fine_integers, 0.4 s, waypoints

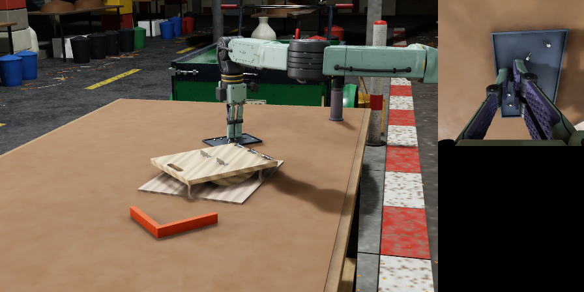R 826 -157 23, 0 0 -100, -65 76 0, 6. Base. Camera 386 1511 483, 27 -92 -28, -96 -27 -2
82551,-15651,2345,-10817,29488,57,633,0,0,0

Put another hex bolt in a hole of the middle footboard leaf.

82834,-13549,8136,-13625,28286,37,557,5,-4,-1
